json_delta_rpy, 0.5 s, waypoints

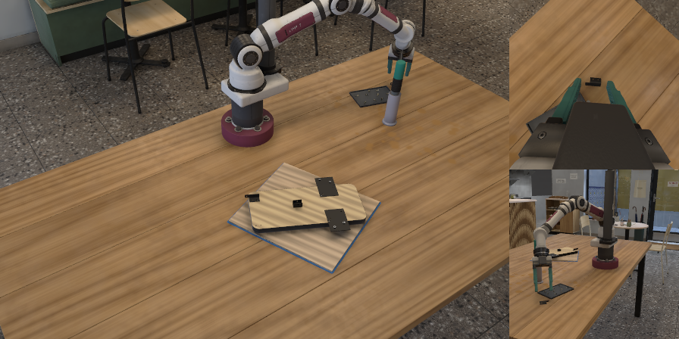R 72 600 63, -30 40 -87, 79 61 0, 50. Camera 1183 -754 1045, -63 42 -65, 55 83 0

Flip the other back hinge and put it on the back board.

{"arm": {"position": {"x": -4.8, "y": 3.4, "z": -46.2}, "rotation": {"roll": 0.3, "pitch": 0.4, "yaw": -0.5}}}
